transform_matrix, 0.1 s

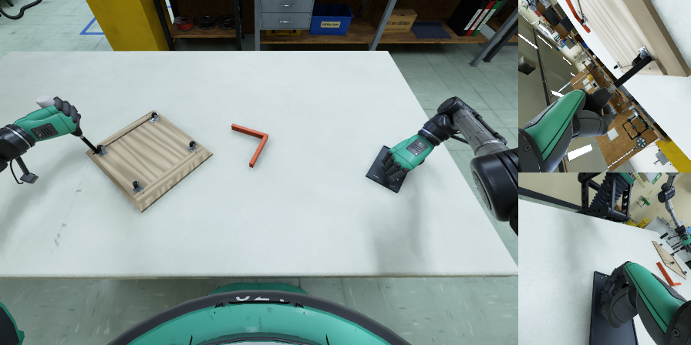R 456 -400 -2, -5 6 -100, -55 83 7, 0, tips 18 40 104, 19 54 107, 7 43 70, -10 41 63, -22 40 57. L 592 527 150, 96 26 -10, -25 96 12, 0, tips 35 -64 102, 20 -38 67, 6 -36 67, -9 -33 63, -22 -31 61. Base. Head 0 52. Camera 112 1 561, 54 0 -84, 0 -100 0
right matrix: -0.837 -0.546 -0.046 0.456 -0.548 0.835 0.059 -0.400 0.007 0.075 -0.997 -0.002; gripper: 0.000; thumb: 0.018 0.040 0.104; index: 0.019 0.054 0.107; middle: 0.007 0.043 0.070; ring: -0.010 0.041 0.063; little: -0.022 0.040 0.057
left matrix: -0.131 -0.251 0.959 0.592 0.092 0.960 0.264 0.527 -0.987 0.123 -0.103 0.150; gripper: 0.000; thumb: 0.035 -0.064 0.102; index: 0.020 -0.038 0.067; middle: 0.006 -0.036 0.067; ring: -0.009 -0.033 0.063; little: -0.022 -0.031 0.061
base: 0.000 0.000 0.000
head: 0.001 0.907

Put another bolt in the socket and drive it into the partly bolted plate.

right matrix: -0.837 -0.545 -0.045 0.455 -0.547 0.835 0.061 -0.400 0.005 0.076 -0.997 0.006; thumb: 0.019 0.043 0.103; index: 0.020 0.050 0.105; middle: 0.007 0.043 0.067; ring: -0.010 0.041 0.060; little: -0.021 0.040 0.055
left matrix: -0.124 -0.253 0.960 0.592 0.089 0.960 0.264 0.527 -0.988 0.118 -0.097 0.160; thumb: 0.035 -0.066 0.102; index: 0.021 -0.046 0.055; middle: 0.005 -0.045 0.061; ring: -0.010 -0.042 0.056; little: -0.022 -0.039 0.049
head: 0.003 0.908
